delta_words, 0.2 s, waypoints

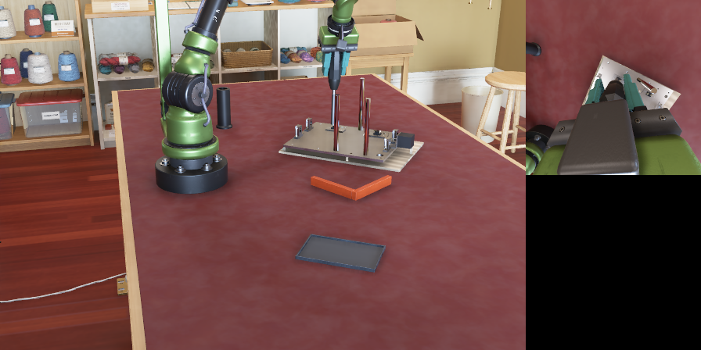R 185 427 1832, -6 93 37, 99 1 15, 37. Camera 617, 0 37 93, 100 1 0

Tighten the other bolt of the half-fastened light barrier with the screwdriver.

R down 1 tipaway 0 close 16
